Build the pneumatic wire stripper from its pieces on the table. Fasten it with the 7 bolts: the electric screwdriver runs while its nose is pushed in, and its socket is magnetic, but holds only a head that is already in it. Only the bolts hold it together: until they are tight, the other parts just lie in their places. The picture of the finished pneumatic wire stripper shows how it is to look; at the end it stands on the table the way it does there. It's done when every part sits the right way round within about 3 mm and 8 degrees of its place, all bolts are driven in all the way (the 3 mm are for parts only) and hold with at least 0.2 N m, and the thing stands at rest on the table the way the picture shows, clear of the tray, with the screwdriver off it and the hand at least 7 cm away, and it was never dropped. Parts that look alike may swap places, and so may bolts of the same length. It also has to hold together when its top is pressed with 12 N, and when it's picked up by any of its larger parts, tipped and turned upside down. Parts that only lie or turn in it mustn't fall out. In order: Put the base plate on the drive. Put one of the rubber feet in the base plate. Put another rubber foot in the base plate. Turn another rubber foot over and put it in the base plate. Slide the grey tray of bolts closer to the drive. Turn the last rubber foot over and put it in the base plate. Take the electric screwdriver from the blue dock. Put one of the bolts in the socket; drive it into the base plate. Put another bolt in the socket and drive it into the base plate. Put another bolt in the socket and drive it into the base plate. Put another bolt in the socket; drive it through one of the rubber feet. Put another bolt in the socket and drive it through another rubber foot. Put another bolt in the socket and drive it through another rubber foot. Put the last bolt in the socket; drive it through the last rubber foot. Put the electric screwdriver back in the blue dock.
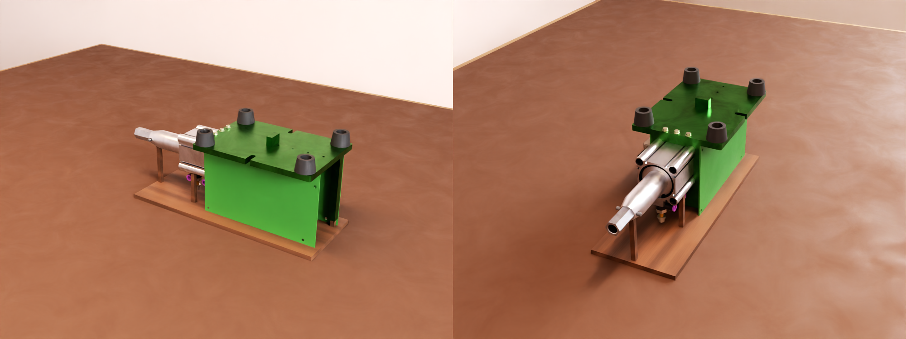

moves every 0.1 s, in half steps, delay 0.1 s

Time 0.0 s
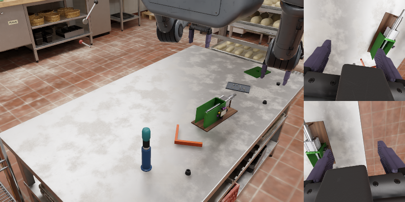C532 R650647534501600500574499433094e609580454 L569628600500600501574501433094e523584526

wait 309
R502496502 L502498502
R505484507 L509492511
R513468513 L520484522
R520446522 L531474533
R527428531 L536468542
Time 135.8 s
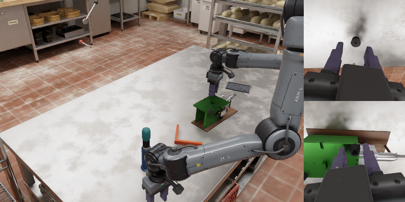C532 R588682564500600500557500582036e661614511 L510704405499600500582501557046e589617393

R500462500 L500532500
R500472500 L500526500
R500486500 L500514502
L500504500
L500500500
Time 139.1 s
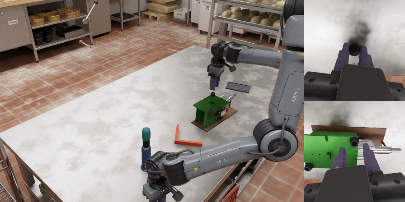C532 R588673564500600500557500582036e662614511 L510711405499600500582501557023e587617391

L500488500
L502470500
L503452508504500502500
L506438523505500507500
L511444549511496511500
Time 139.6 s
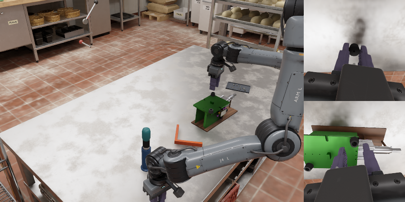C532 R588673563500600500557500582036e662614511 L511703407497600502582501557023e592618394

L516458578518494516500
L520464593522494520500
L522464595522494522500
L518464592522494522500
L514466596524494523500
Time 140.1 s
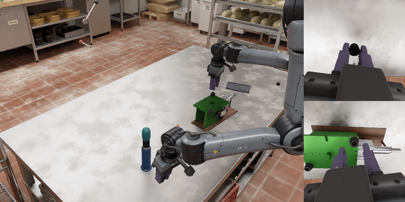C532 R588673564500600500557500582036e662614511 L515692426482597516579505562023e606618399

L507468601524494523500
R500498500502500500506 L503468601524494521500
R505496511508502505500 L497466600522494520500
R511496525515506512500 L489464599522494520500e515498512
R521496547526510521500 L487466599522496518500e498502502
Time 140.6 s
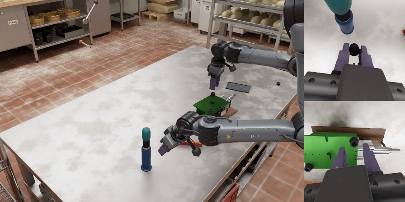C532 R588673564499600503558498582036e663614511 L516683454461586534574506567023e618616402

R527492563535514532500 L483468599522496518500
R535490572540516539500 L483470599522496518500
R542486575544518543500e577514454 L487468601520498516500e489504529
R544484563541512545500 L497468600517504512500e475506511
R541486545536506542500 L507470599515512510500
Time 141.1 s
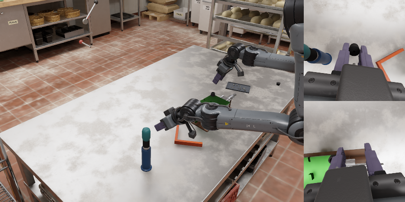C532 R597670581473589536570493571042e682619504 L512674482447569549570504571023e616617407

R531484511522488539500 L530472596510524501500
R519480474511464533500e551498459 L553472590505536494500
R497482431497448524500 L575476570501548490500
R480488401487438513500 L597484551498558484500
R472490390483434508500 L605488533500564482500
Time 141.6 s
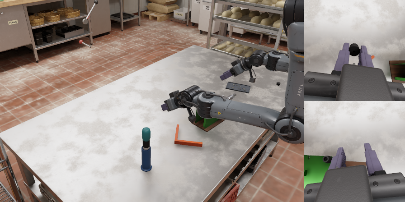C532 R602665577435568534550504586042e697619493 L526666508468566568589497545023e608619410

R472490390485434510500 L610490522504566482500
R476490391486434517500 L613494512510568483500
R481494391486434523500 L614494508518568484500
R485494400487438529500e509490565 L606494503528564483500e424498482
R490492406488442537500e520484575 L600492501534560484500e409494468
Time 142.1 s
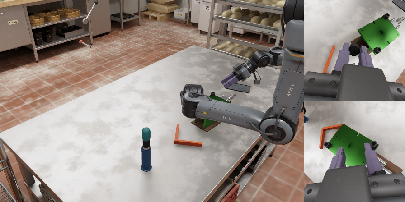C532 R596663550421560486496517598042e698619503 L554663513517561577598484491023e597620411

R498492409489446543500e520480579 L591494492542556484500e411490470
R505490418491452547500e508478577 L582492487548552485500e413486485
R509490433490458551500e491476580 L568492481552544485500e413482501
R514492445490464553500e473474582 L555492478554536484500e415478519
R509496457491476545500e463478564 L544494485546526487500e432478533
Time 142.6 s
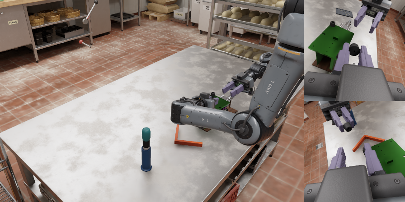C532 R595660527421523444445512583042e701613523 L579661511563524574578488438023e574617406

R498498466493486531500 L537498496533516489500
R489500475496494518500e470492521 L530500505519508494500e478492532
R484500482499498506500 L523502513
R489500489 L515502510
hold
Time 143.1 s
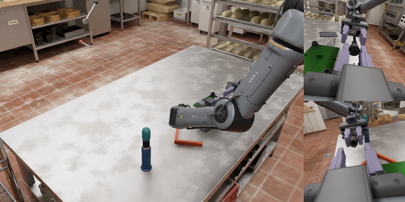C532 R594660518426500433433500574042e693610532 L589660511573499568568500427023e565614414

hold
hold
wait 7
R496500496
R493500491
R489500489
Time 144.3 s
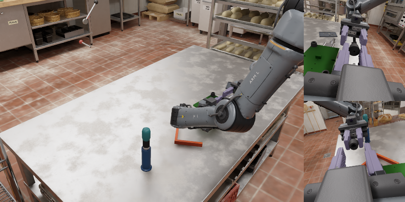C532 R593660517426500433433500574042e693610532 L589660511573499568568500427023e565614414

R487502489
R487502489
R487502489
R487502489
R489500489
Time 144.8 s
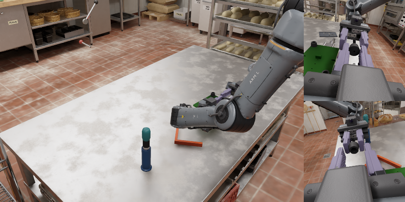C532 R589660513426500433433500574042e690611530 L589660511573499568568500427023e565614414

R493500493
R498500498
hold
R500500500500500500460
R500500500500500500460
R500500500500500500460
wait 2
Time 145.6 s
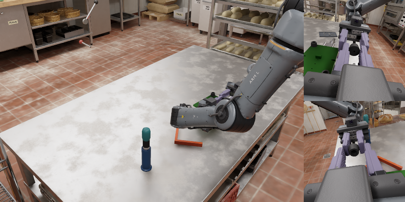C532 R588660513426500433433500574042e690612530 L589660511573499568568500427023e565614414

R500500500500500500466
hold
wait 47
L500500500500500500523
hold
hold
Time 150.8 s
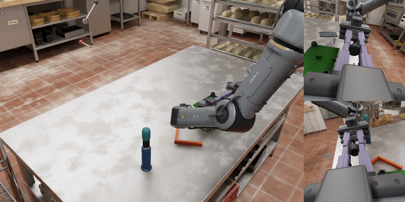C532 R588660512426500433433500574020e690612530 L589660511573499568568501427023e565614414

hold
hold
L500500500
R504500502 L498500498e490496497
R513500511 L487500489
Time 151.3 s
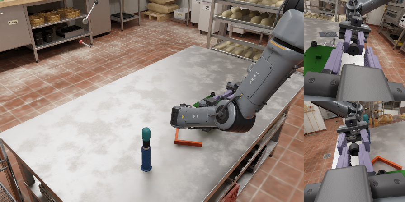C532 R588660513425500433433500575020e690612530 L589660511573499568568500427046e565614414

R524500523 L472500481498500502500e475490475
R533500532 L460502482485494504500e477492449
R536498538500500498500e531482529 L453504491469486509500
R534500544503506486500 L453508505455476511500
R525504551505512470500 L448510517448466515500
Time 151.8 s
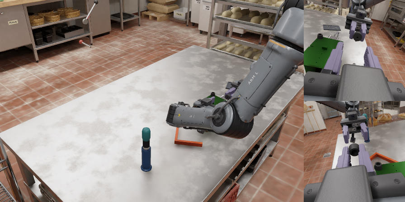C532 R595660519425501433433500575020e695609534 L581660508570510571572494430046e561612404

R506508553507522454500 L436510517448458515500
R488508557510532447500 L420508512450452513500
R487508567510542447500 L411506507456446513500
R496508578509548451500 L403506502464442514500
R503508587511554455500 L398508497472438515500
